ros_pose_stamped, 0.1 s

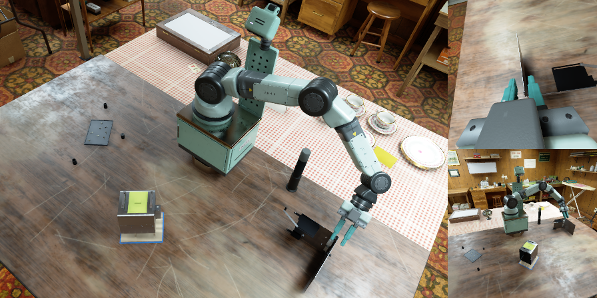R 117 588 151, 71 0 -71, 0 -100 0, 24. Camera 862 542 1198, -58 -33 -75, -59 80 10
pose: {position: {x: 0.1171, y: 0.5877, z: 0.1510}, orientation: {x: -0.924, y: -0.002, z: -0.383, w: 0.000}}
gripper: {position: 0.0244}

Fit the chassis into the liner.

pose: {position: {x: 0.1361, y: 0.5872, z: 0.1325}, orientation: {x: -0.924, y: -0.002, z: -0.383, w: 0.001}}
